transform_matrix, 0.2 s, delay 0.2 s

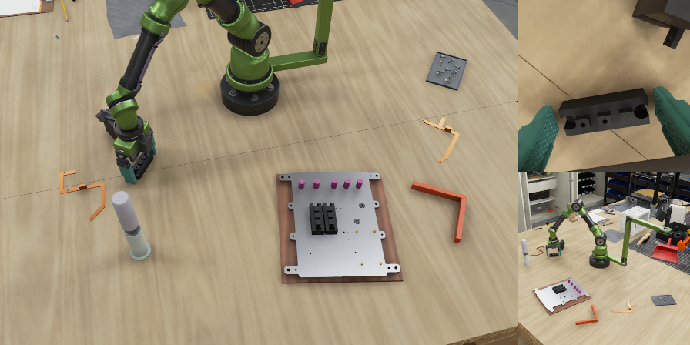R 196 -339 17, 0 0 -100, -82 58 0, 94. Camera 1047 -240 1033, -59 15 -79, 24 97 0
matrix: -0.576 -0.817 0.001 0.196 -0.817 0.576 0.003 -0.339 -0.003 0.001 -1.000 0.017; gripper: 0.094

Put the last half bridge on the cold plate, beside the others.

matrix: -0.577 -0.817 0.001 0.196 -0.817 0.577 0.003 -0.338 -0.003 0.002 -1.000 0.017; gripper: 0.054
